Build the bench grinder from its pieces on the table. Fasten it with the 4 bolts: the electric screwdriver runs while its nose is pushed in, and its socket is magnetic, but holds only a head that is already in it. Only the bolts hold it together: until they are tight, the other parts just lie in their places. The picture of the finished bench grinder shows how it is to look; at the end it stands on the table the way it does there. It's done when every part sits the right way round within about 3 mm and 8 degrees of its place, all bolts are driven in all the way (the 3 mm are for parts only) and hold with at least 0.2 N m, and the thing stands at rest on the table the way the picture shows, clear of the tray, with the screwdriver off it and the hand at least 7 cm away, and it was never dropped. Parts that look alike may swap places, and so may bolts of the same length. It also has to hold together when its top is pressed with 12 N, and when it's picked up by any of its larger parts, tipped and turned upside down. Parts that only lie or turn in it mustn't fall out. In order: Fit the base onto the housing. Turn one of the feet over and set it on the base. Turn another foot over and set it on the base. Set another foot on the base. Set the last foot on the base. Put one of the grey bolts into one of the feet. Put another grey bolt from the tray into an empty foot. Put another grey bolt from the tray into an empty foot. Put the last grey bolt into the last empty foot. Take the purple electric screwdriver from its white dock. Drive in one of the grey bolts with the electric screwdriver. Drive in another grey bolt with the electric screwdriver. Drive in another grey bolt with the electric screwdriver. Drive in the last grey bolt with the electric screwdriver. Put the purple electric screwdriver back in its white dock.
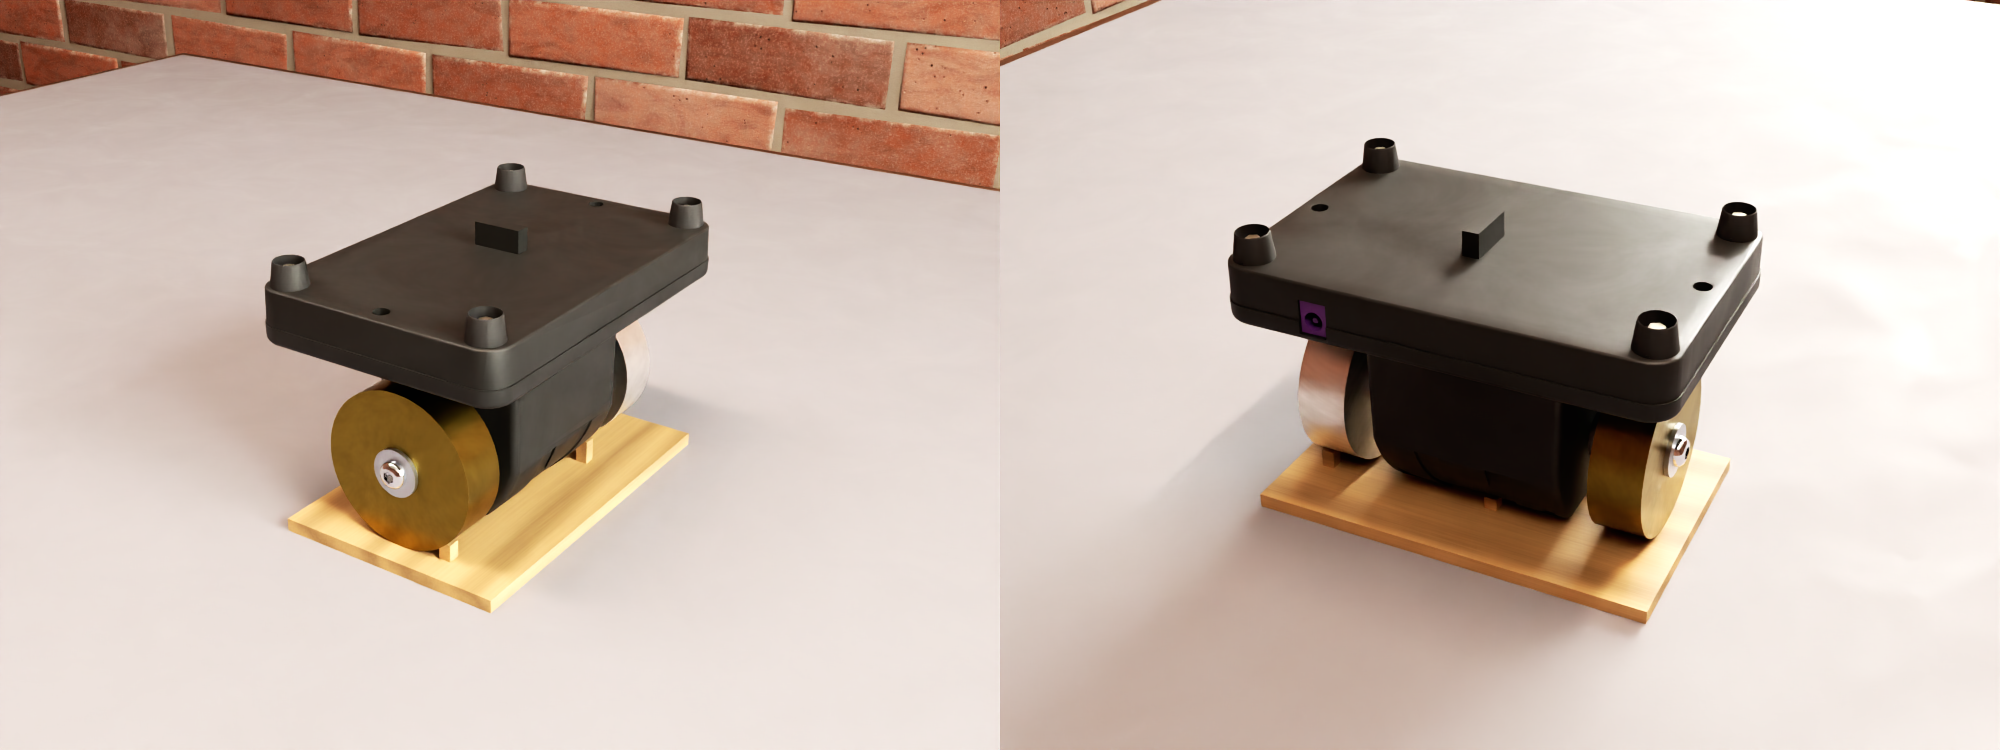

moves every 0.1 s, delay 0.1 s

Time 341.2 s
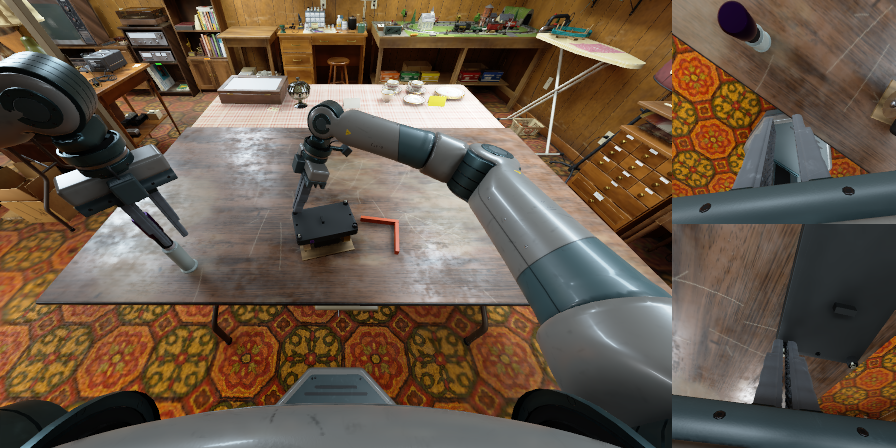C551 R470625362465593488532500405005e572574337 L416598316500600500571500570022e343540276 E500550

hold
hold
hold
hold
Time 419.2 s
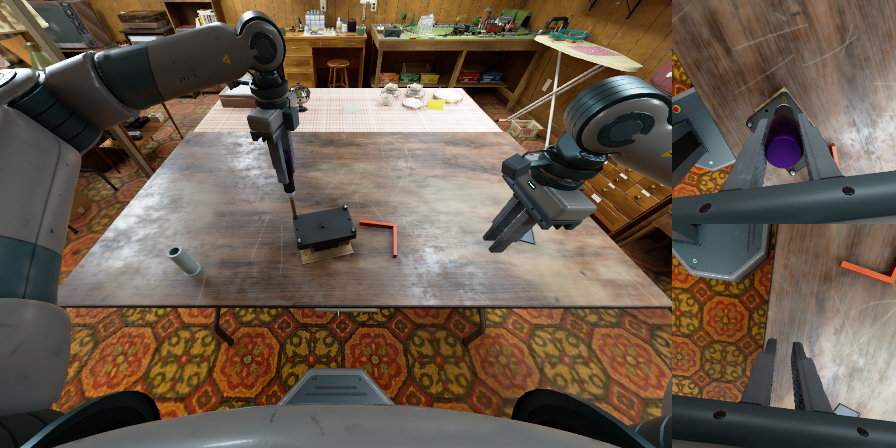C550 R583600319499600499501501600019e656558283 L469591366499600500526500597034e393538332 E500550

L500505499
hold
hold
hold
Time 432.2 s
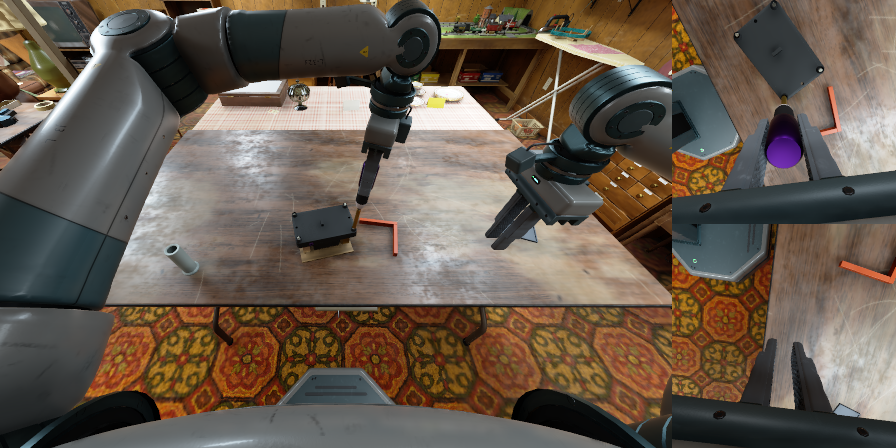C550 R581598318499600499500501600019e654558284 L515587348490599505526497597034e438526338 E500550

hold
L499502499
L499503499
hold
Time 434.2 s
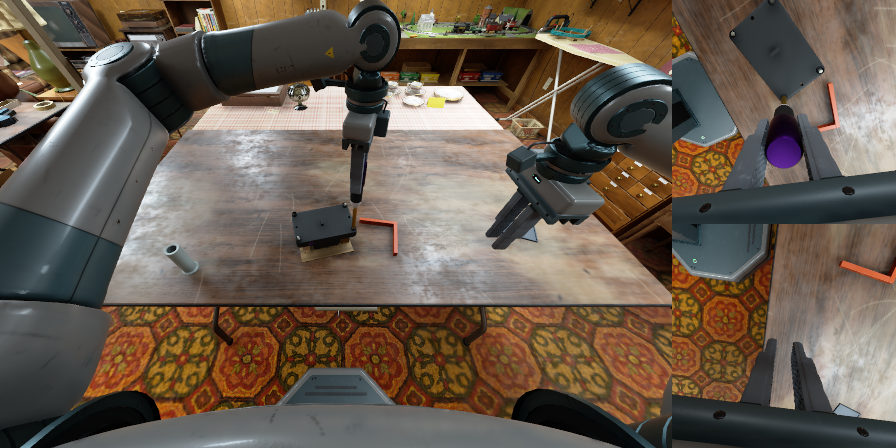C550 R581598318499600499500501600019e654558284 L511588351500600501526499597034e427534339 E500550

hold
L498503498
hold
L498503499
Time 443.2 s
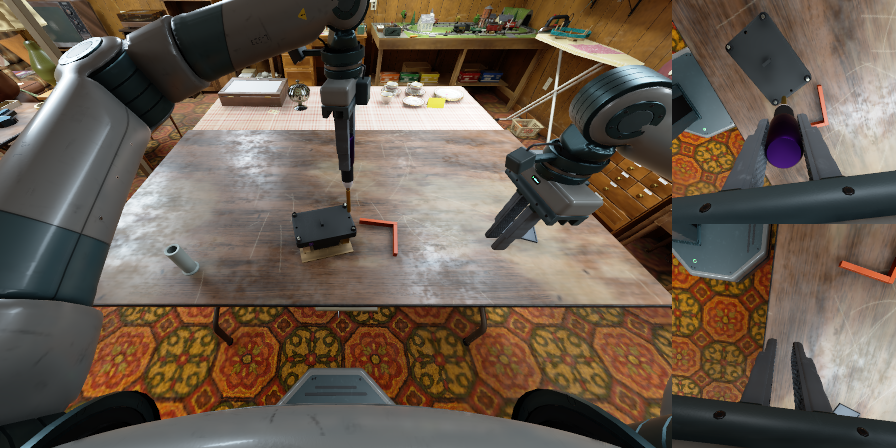C550 R581599318499600499500501600019e654558284 L502578363510599497526500597034e418534337 E500550

L473507539498500490500
L476512534498500492500
L482513525499500494500
L488511516499500496500
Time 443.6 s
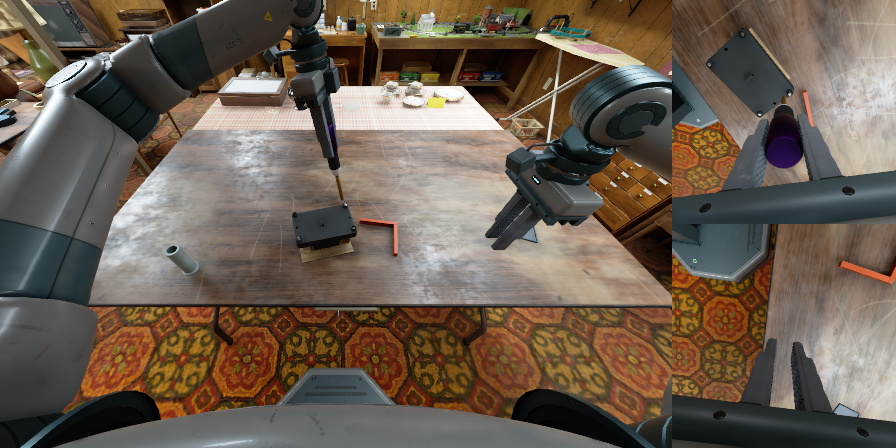C550 R583595317499600499500501600019e656554282 L496578374521598494526500596034e412536336 E500550

L493506508
hold
L498500500
hold
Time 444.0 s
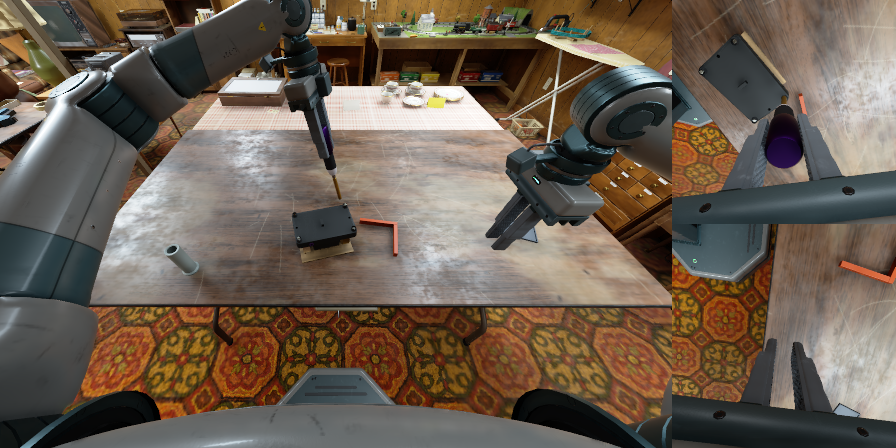C550 R583595318499600499501501600019e655555282 L495580378522597493527500596034e411539338 E500550

hold
L499498499500500499500
hold
hold
L499498498
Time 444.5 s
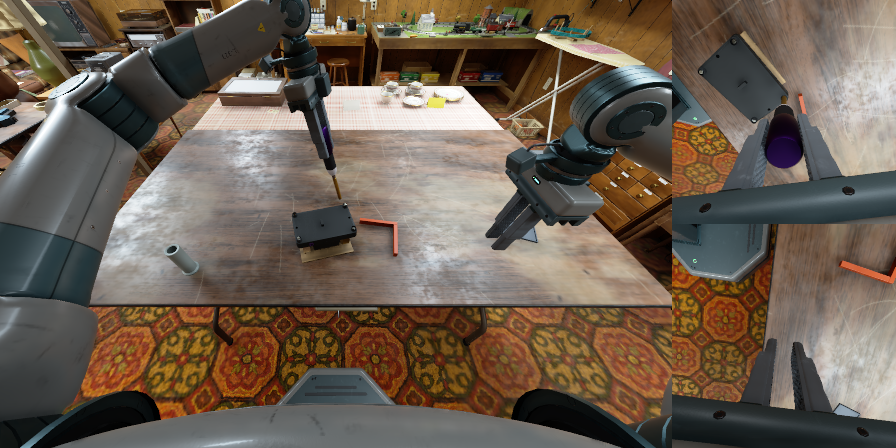C550 R582599318499600499500501600019e654558283 L493584377523597493526500597034e409542336 E500550

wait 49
L500499499
L502500498
L503501498
L503501497
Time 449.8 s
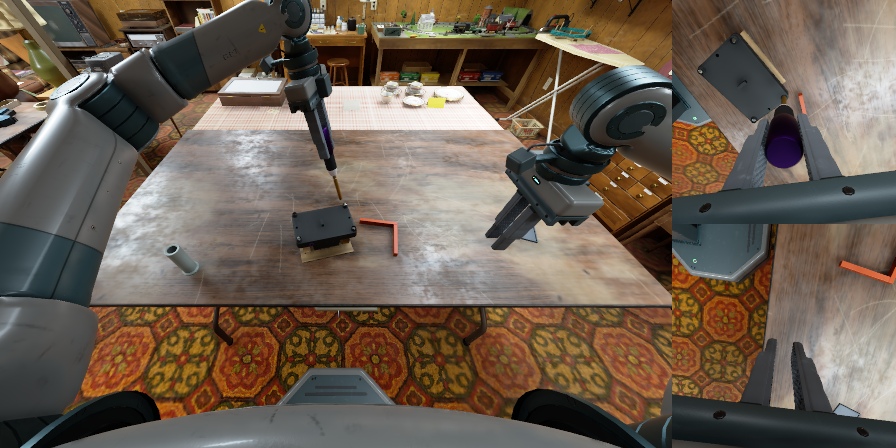C550 R582599318499600499500501600019e654558283 L494584377523597493526500597034e410543337 E500550

L503501497
L504500497
L504501497
L503501497
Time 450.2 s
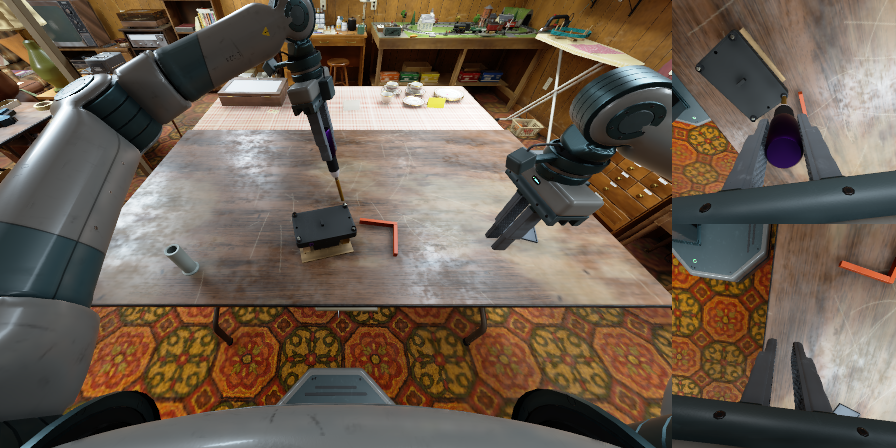C550 R582599318499600499500501600019e654558283 L495585377523597494526500597034e410543337 E500550

L503502497
L502501497
L502501497
L500501497
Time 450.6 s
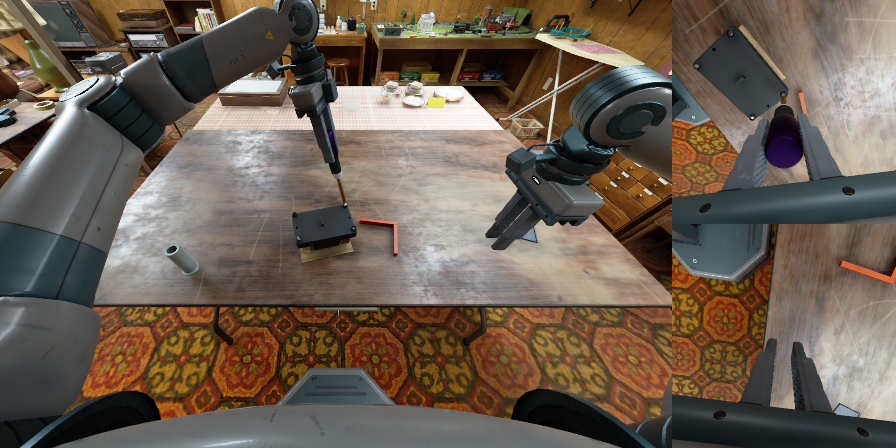C550 R581599318499600499500501600019e654558283 L496586376523597494526500597034e411544337 E500550

L500502498
L499502499
L499502499
L499502499
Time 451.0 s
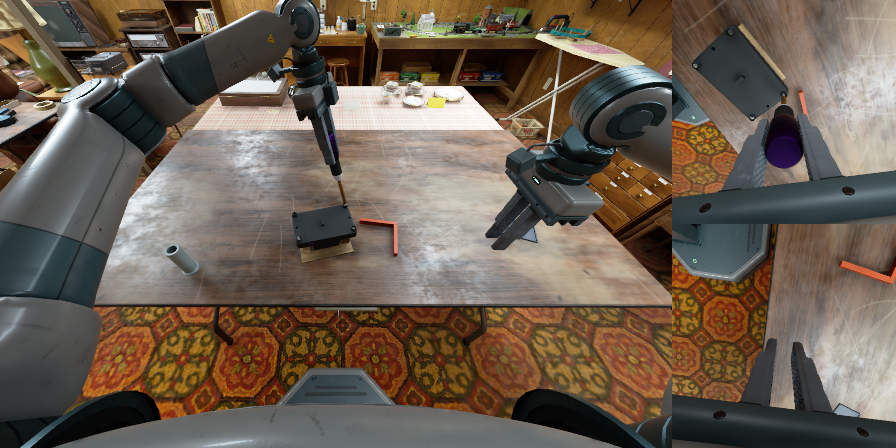C550 R581599318499600499500501600019e654558283 L497587376523597494526500597034e411544337 E500550

L499501499
L499501499
L499500499
L499500499
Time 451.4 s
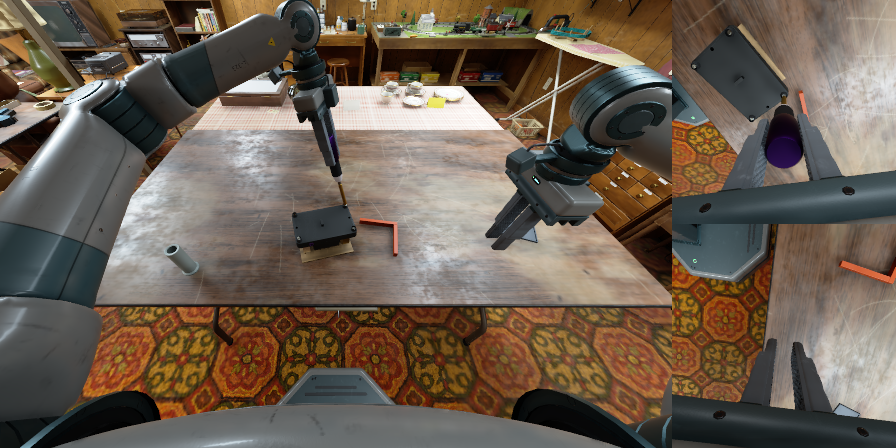C550 R581599318499600499500501600019e654558283 L497588376523597493526500597034e411545337 E500550

L499498499
hold
hold
hold
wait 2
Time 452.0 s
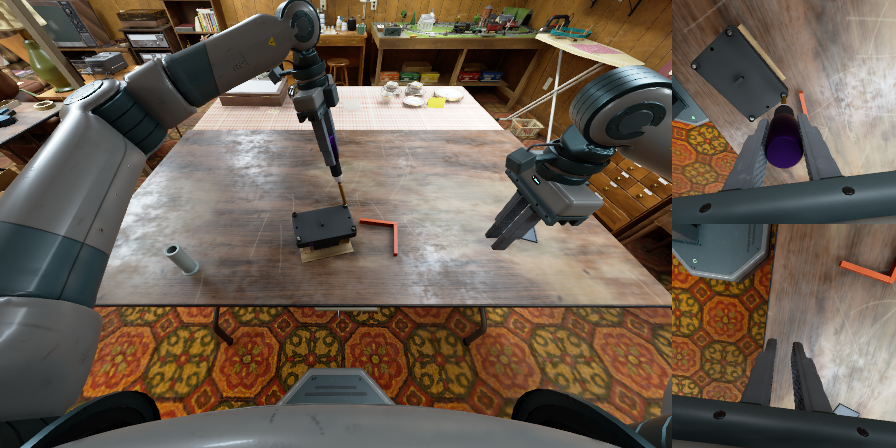C550 R582599318499600499500501600019e654558283 L497588376523597493526500597034e411545337 E500550

hold
hold
L499499498
hold
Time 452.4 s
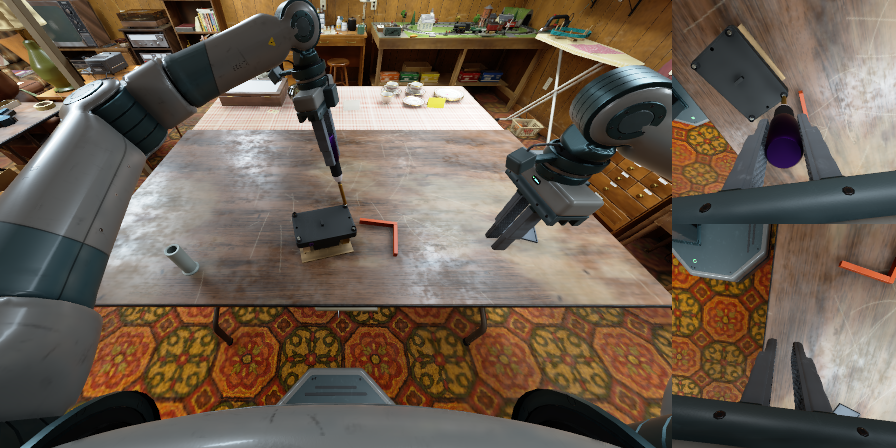C550 R582599318499600499500501600019e654558283 L497588376523597493526500597034e411545337 E500550

L500500498
hold
L501500498500500500500
L503500497500500501500
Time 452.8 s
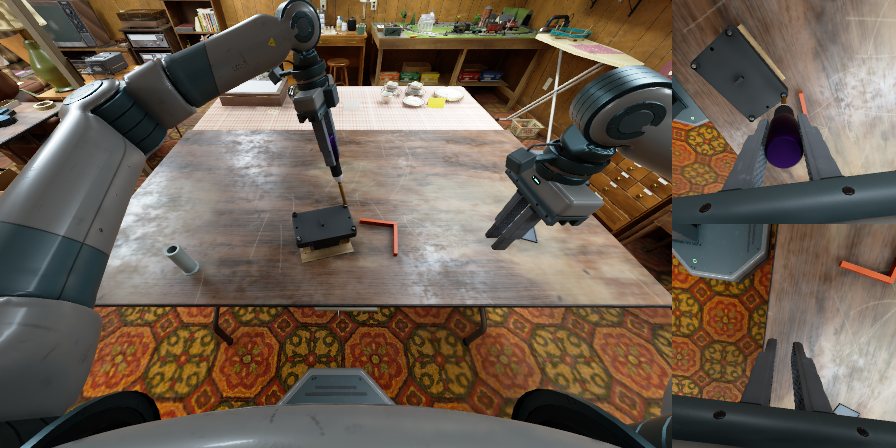C550 R581599318499600499500501600019e654558284 L497588376523597494526500597034e411545337 E500550

L506499496501500503500
L510499495502500506500
L514499494503500509500
L516499493504500511500
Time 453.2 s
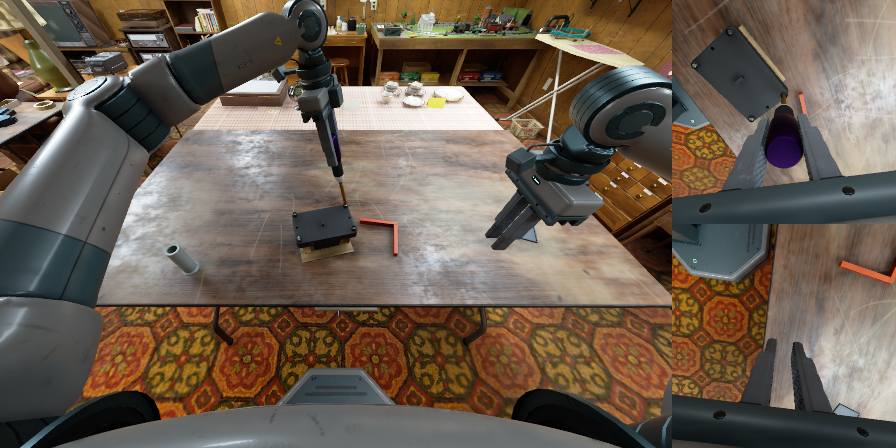C550 R582593313499600499501501600019e655553278 L501582371518598496527500596034e417536335 E500550

L518499492504500512500
L518500492504500512500
L518501492504500512500
L517501492504500511500
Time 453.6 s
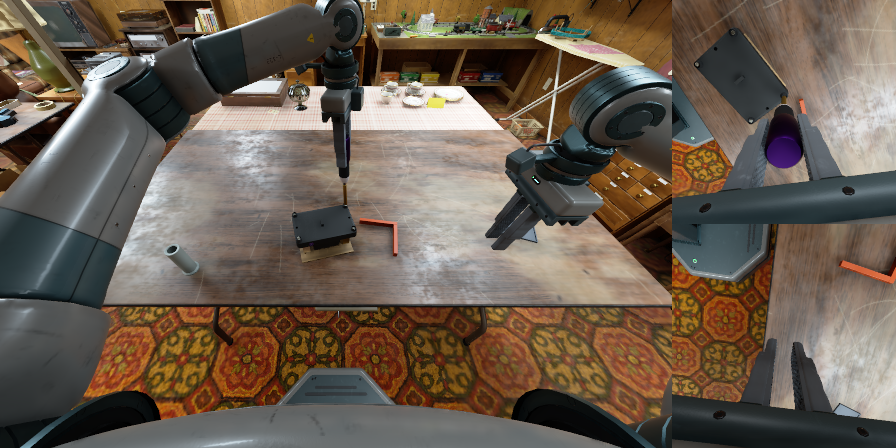C550 R582599318499600499500501600019e654558284 L505587373502600501526499597034e429536339 E500550

L514500494503500509500
L510500495502500506500
L505501496501500503500
hold
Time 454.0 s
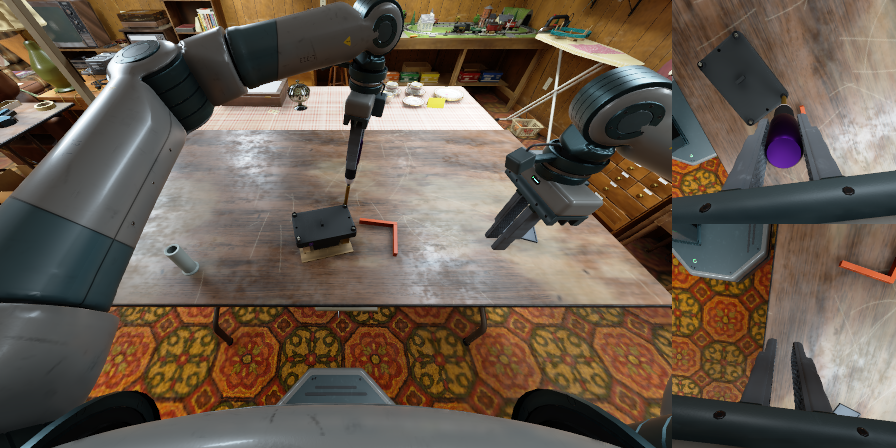C550 R581599318499600499500501600019e654558284 L509587372491599505526498597034e436533340 E500550

L500500498
hold
hold
Le501508501
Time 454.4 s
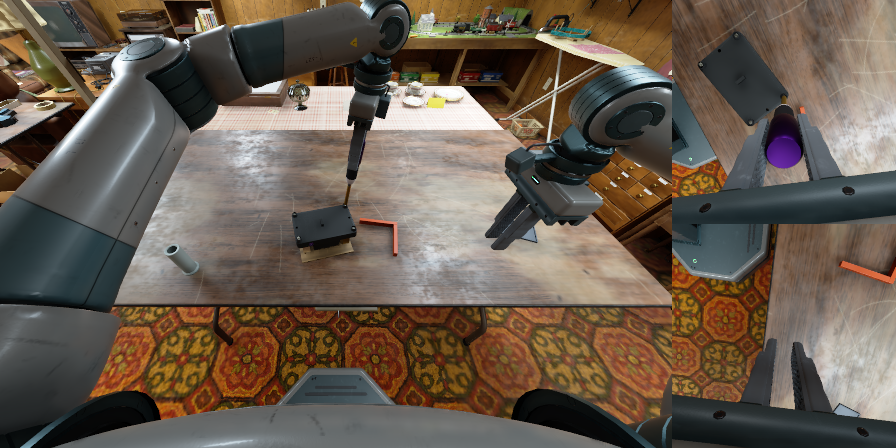C550 R581599318499600499500501600019e654558284 L510587371489599505526497596034e438533339 E500550

hold
L499502499
hold
L499503499
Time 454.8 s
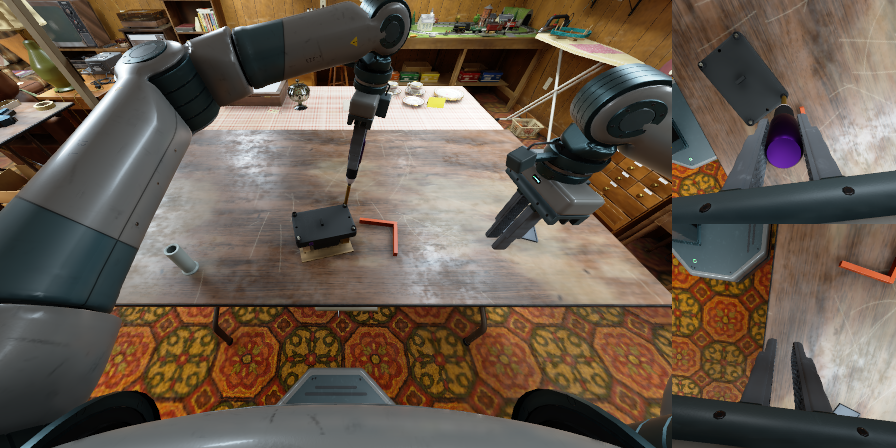C550 R581598318499600499500501600019e654558284 L510587372489599505526498596034e438534340 E500550

hold
L500503498
hold
L500503498
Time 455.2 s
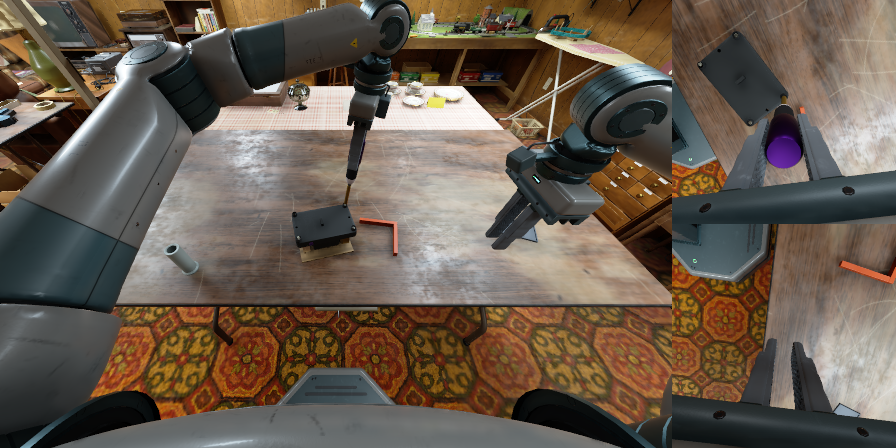C550 R581598318499600499500501600019e654558284 L510588372489599506526497596034e438534340 E500550

L499502499
L497502500499500497500
L495503501498500496500
L492503503497500494500
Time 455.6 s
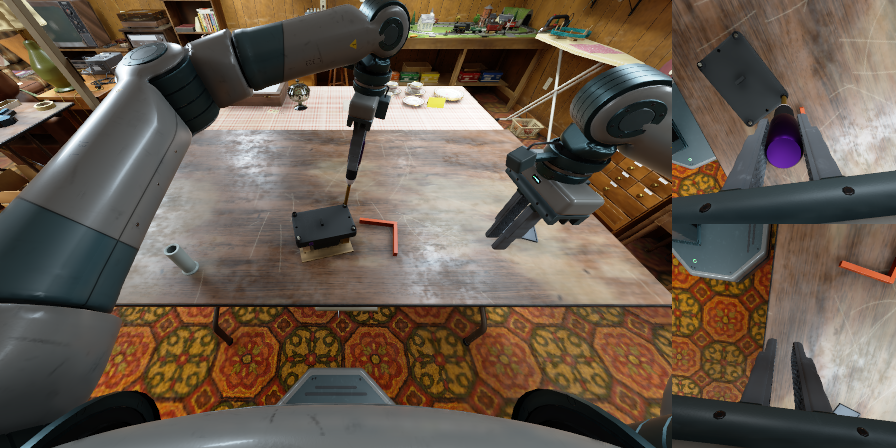C550 R581598318499600499500501600019e654558284 L509588372490599505526498597034e437535340 E500550

L490503504496500493500
L490503504497500492500
L491503503497500493500
L494503502
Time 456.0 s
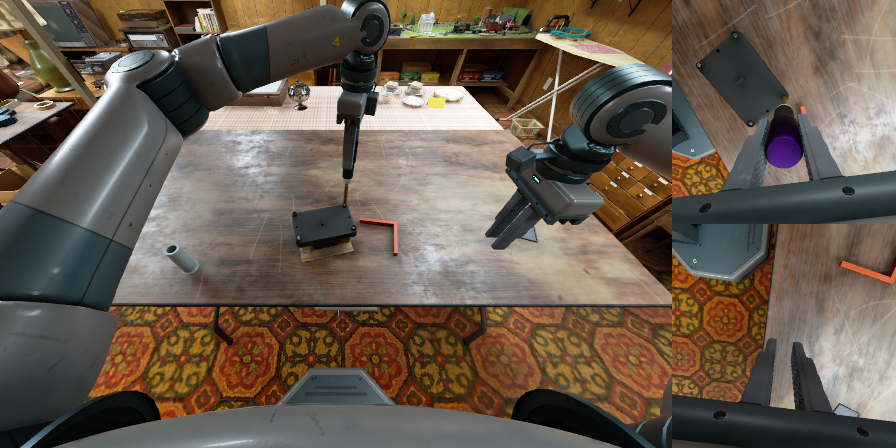C550 R581598318499600499500501600019e654558284 L506588373497600501525499597034e431537340 E500550

hold
L498504500
hold
hold
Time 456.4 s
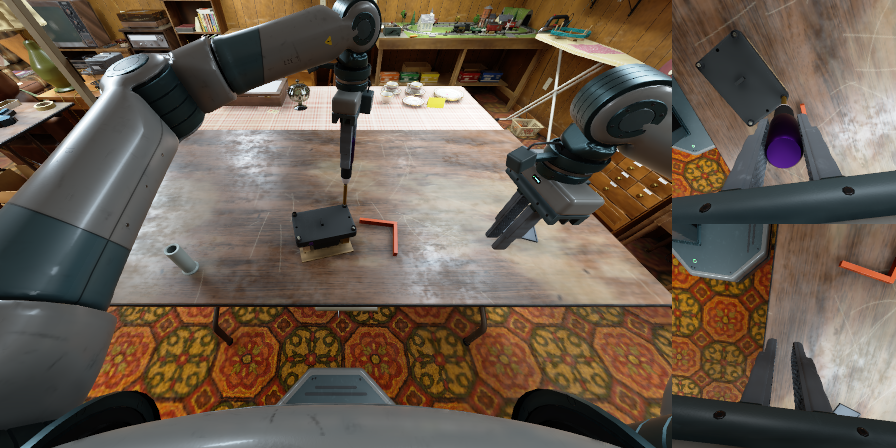C550 R581598318499600499500501600019e654558284 L505588374499600500525500597034e430538340 E500550

L499503499500501499500
L499504499
hold
hold
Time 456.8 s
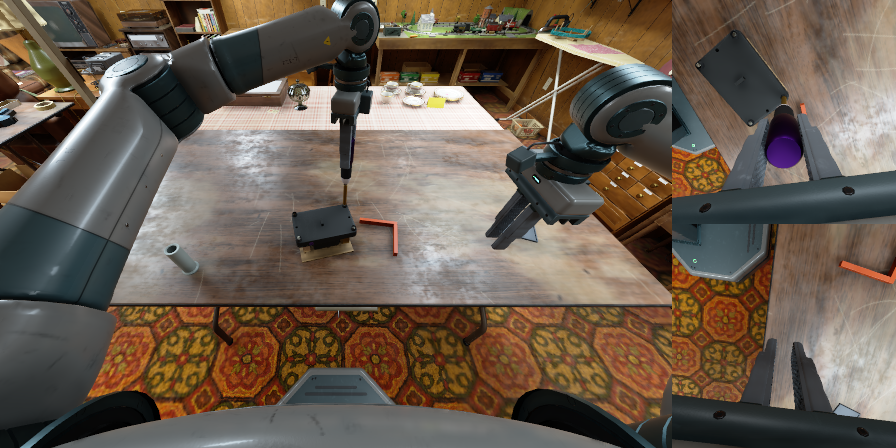C550 R581598318499600499500501600019e654558284 L505588374499600500525500597034e429538340 E500550

hold
hold
hold
L499504499
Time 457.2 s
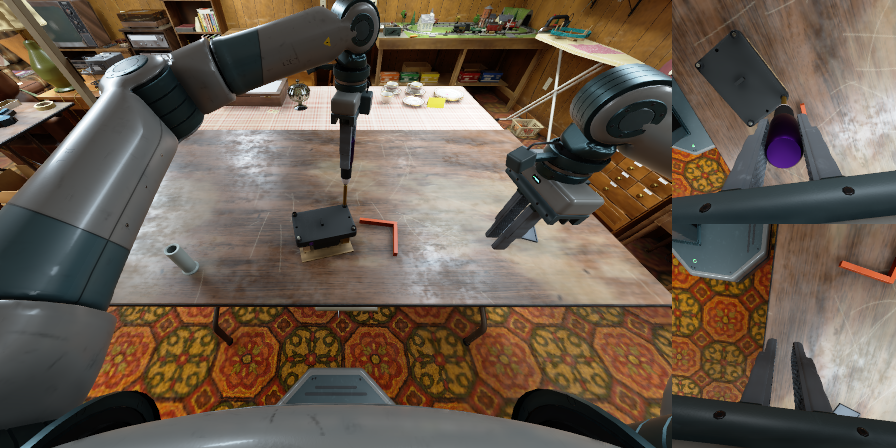C550 R581598318499600499500501600019e654558284 L505588374499600500525500597034e429538340 E500550

hold
hold
hold
hold
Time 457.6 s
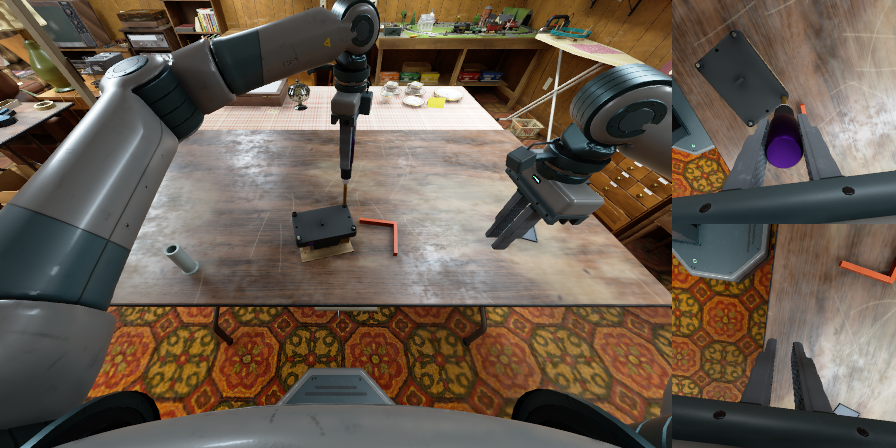C550 R581598318499600499500501600019e654558284 L505589374499600501525500597034e429538340 E500550

hold
L499504499
hold
hold
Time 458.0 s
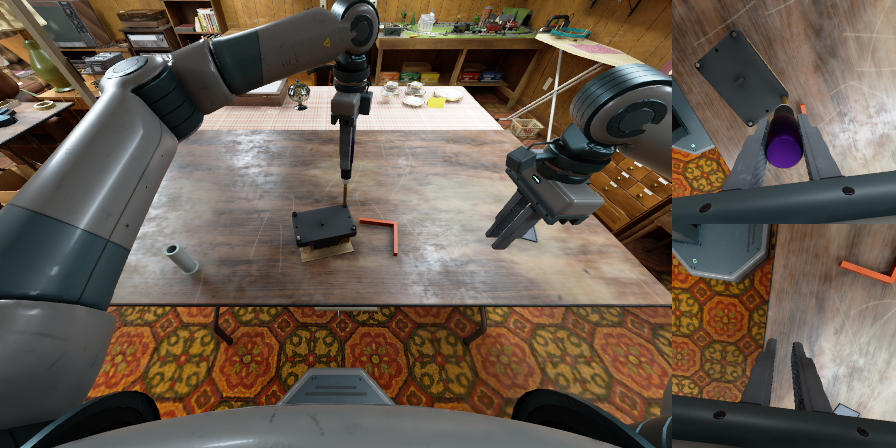C550 R581598318499600499500501600019e654558284 L505589374499600500525500597034e429538340 E500550

hold
L499504499
hold
hold
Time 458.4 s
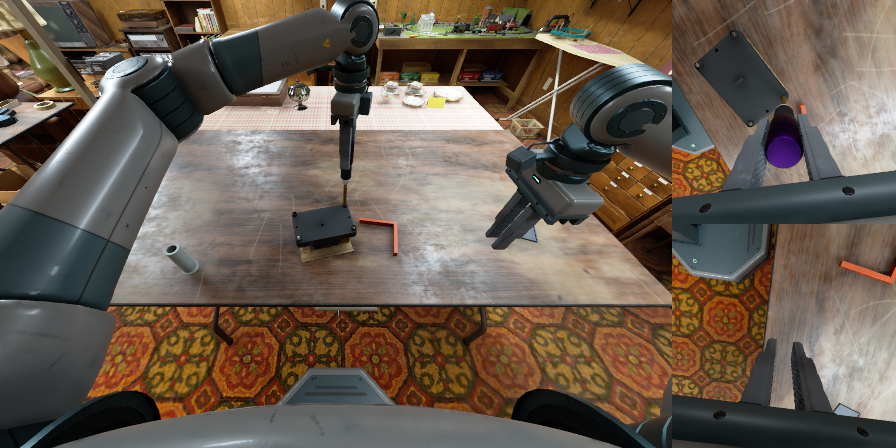C550 R581598318499600499500501600019e654558284 L505589374500600500525500597034e429538340 E500550

L500504499
hold
hold
hold
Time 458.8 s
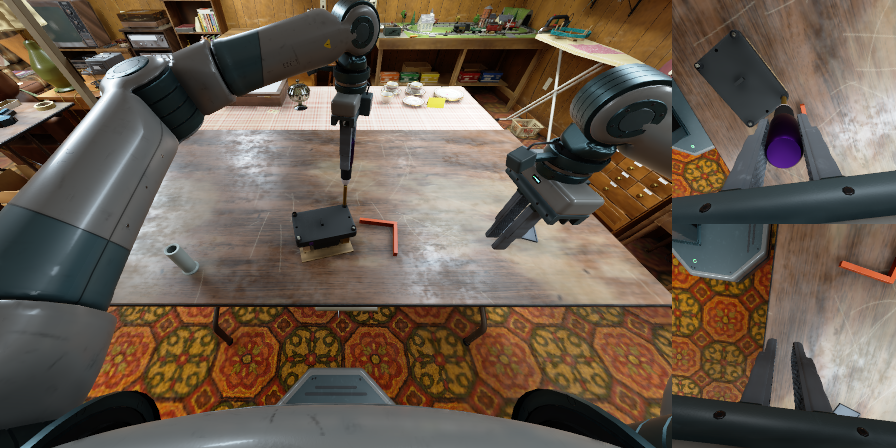C550 R581598318499600499500501600019e654558284 L505589374499600501525500597034e429538340 E500550

hold
hold
L499504499
hold
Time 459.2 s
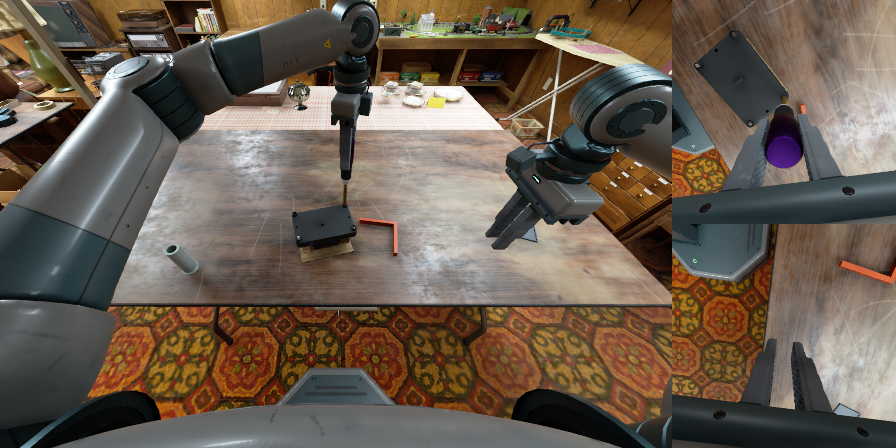C550 R581598318499600499500501600019e654558284 L505589374499600500525500597034e429538340 E500550

hold
hold
hold
hold
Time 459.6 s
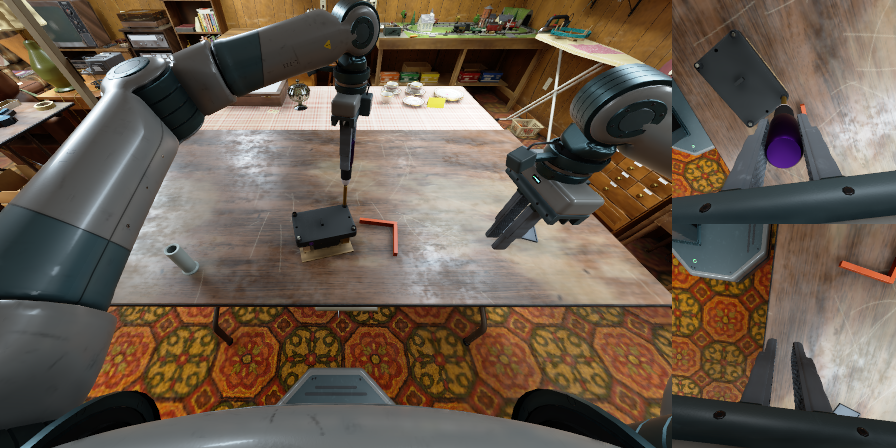C550 R581598318499600499500501600019e654558284 L505589374499600501526500597034e429538340 E500550

hold
hold
hold
hold
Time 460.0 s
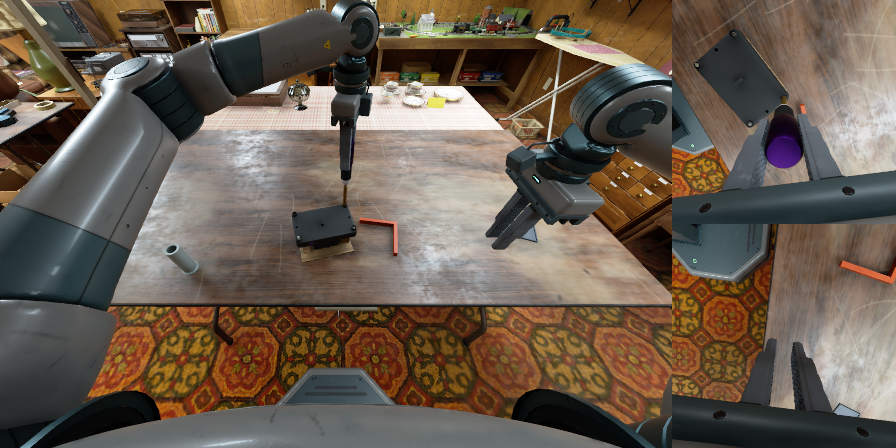C550 R581598318499600499500501600019e654558284 L505589374499600500525500597034e429538340 E500550

hold
hold
hold
L499504499
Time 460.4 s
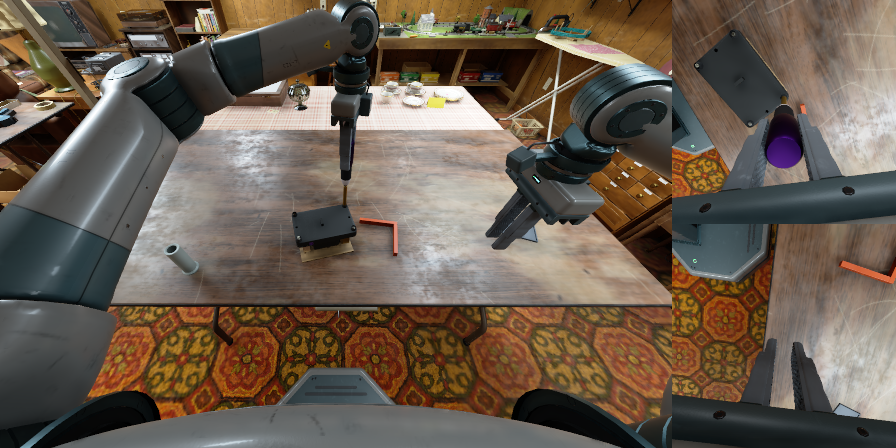C550 R581598318499600499500501600019e654558284 L505589374499600500526500597034e429538340 E500550

hold
hold
hold
hold
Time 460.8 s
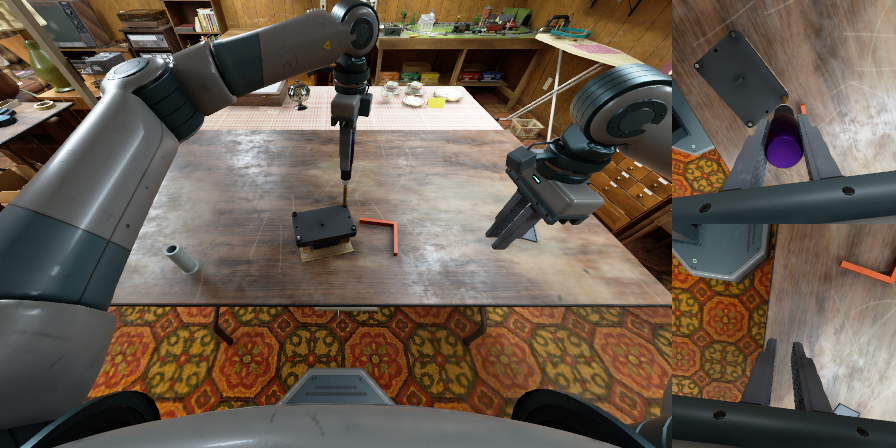C550 R581598318499600499500501600019e654558284 L505590374499600500526500597034e429539340 E500550

L499504499
hold
hold
hold
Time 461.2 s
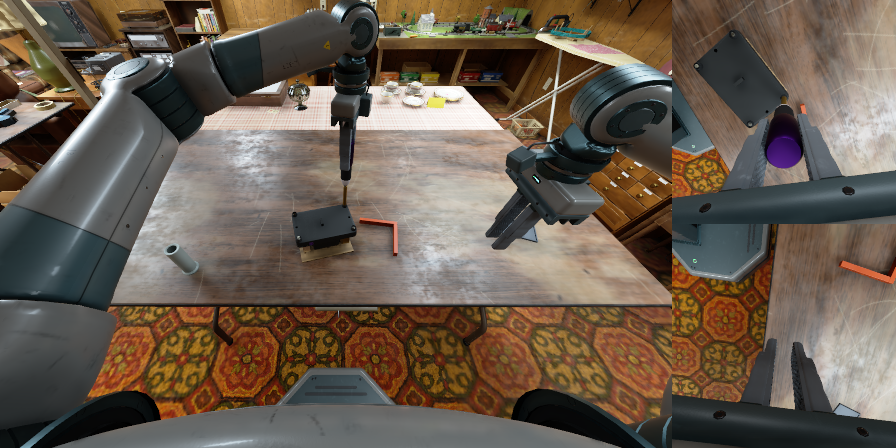C550 R581598318499600499500501600019e654558284 L505590374499600500526500597034e429539340 E500550

hold
hold
hold
hold
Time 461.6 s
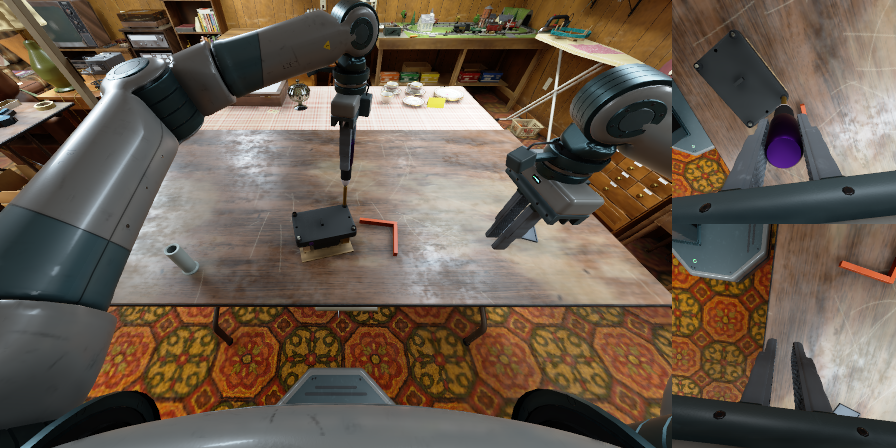C550 R581598318499600499500501600019e654558284 L505590374499600500526500597034e429539340 E500550

hold
hold
L500503499
L500501499
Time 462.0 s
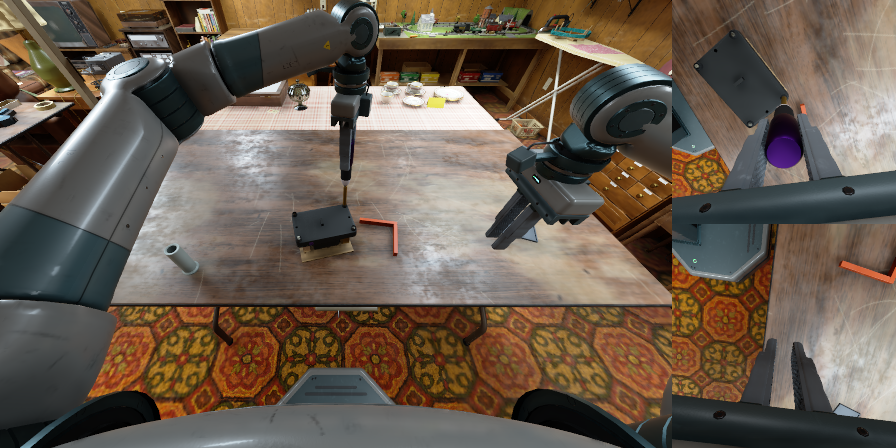C550 R581598318499600499500501600019e654558284 L505590374499600500526500597034e429539340 E500550

L499499499
L499499499
hold
L500500498
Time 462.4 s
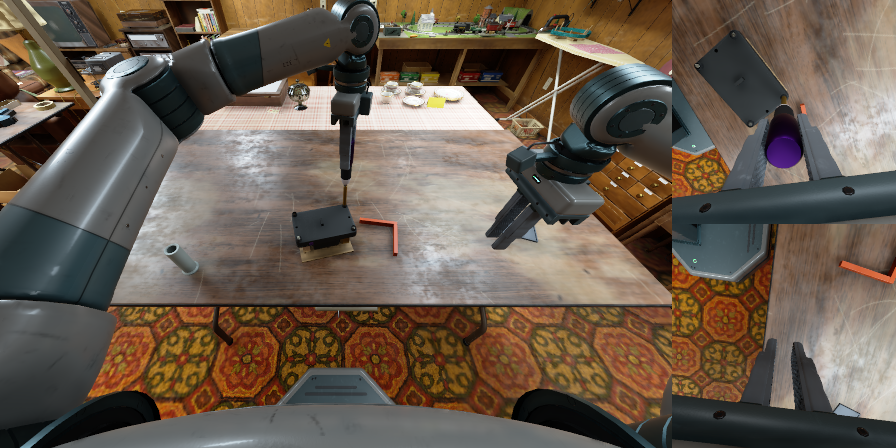C550 R581598318499600499500501600019e654558284 L505589374499600500526500597034e429538340 E500550

hold
L501499498
hold
hold
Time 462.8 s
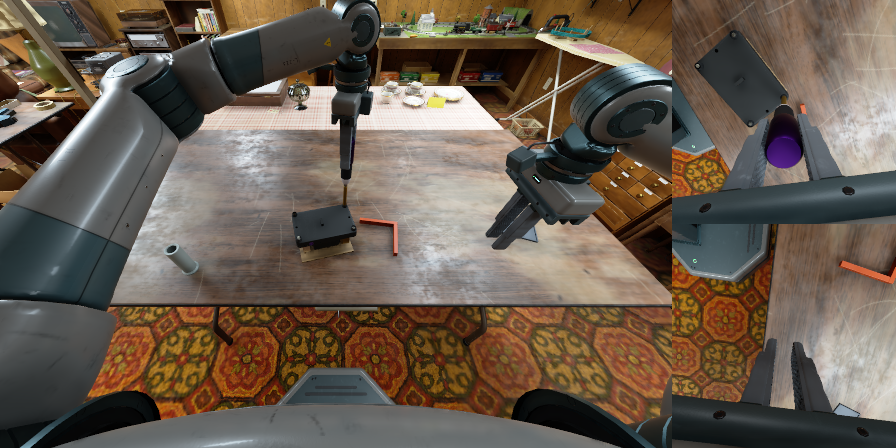C550 R581598318499600499500501600019e654558284 L506589374499600501526500597034e430538340 E500550

L499499499
hold
hold
hold
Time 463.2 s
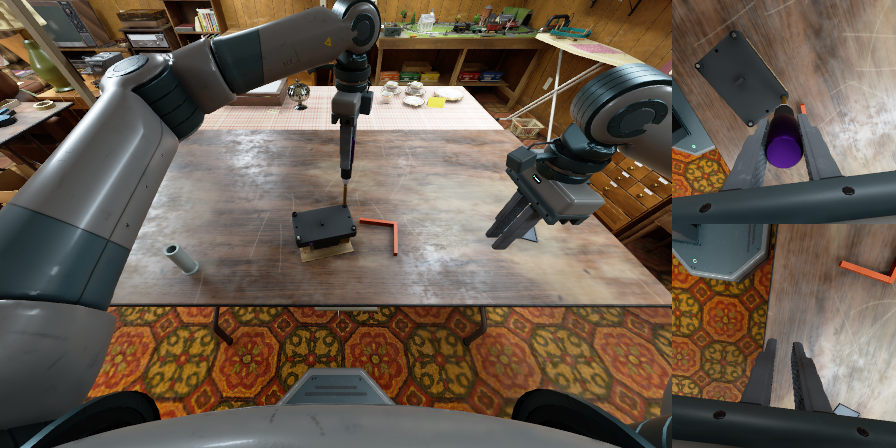C550 R581598318499600499500501600019e654558284 L505589374499600500526500597034e430538340 E500550

hold
hold
hold
L500500498
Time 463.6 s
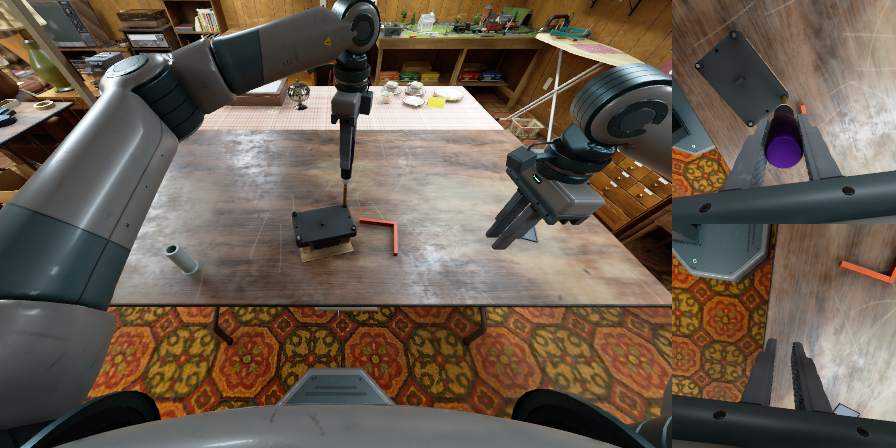C550 R581598318499600499500501600019e654558284 L505589374499600500526500597034e430538340 E500550

L500502498
hold
L499503499
L499503499
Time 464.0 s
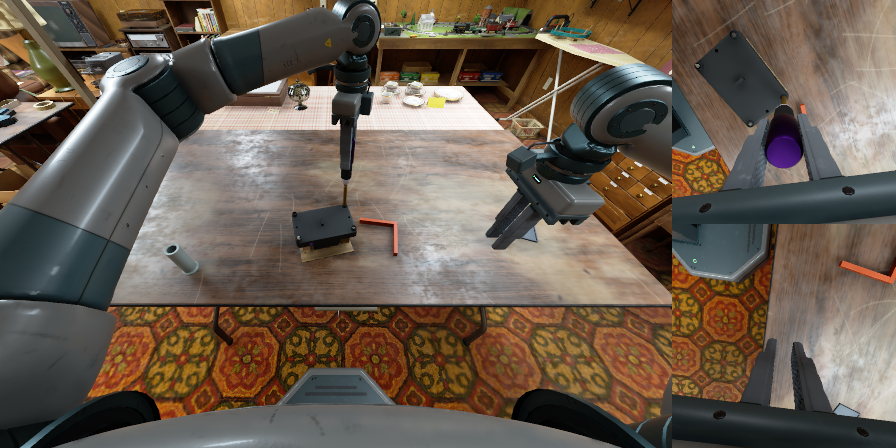C550 R581598318499600499500501600019e654558284 L506589374499600501526500597034e430538340 E500550

L499504499
hold
hold
hold
